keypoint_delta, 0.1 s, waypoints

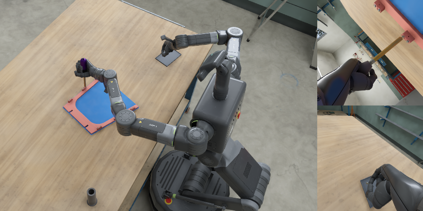R 212 1575 1535, -33 93 -16, -6 14 99, 0, tips 18 41 105, 19 54 107, 7 45 63, -10 43 56, -22 42 51. L -280 1467 1256, -98 9 -16, 15 -14 -98, 0, tips 36 -63 103, 20 -36 71, 5 -34 71, -9 -30 66, -21 -29 65. Base. Camera 1631, 10 80 59, 99 -12 0

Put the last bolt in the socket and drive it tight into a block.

R462500465500478447488483443t503514491i503488491m500499501r500500500l500500500 L507478495500500500500500500t499499500i501492486m500491486r498488489l500490482 B500500500
